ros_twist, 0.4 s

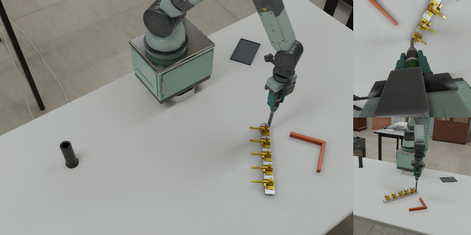R 398 164 177, 0 1 -100, 0 -100 -1, 32. Camera 962 -648 1276, -50 35 -79, 57 82 0

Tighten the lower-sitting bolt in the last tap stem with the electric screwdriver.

twist: {linear: {x: 0.000, y: -0.001, z: -0.005}, angular: {x: 0.00, y: 0.00, z: 0.00}}
gripper: {position: 0.022}
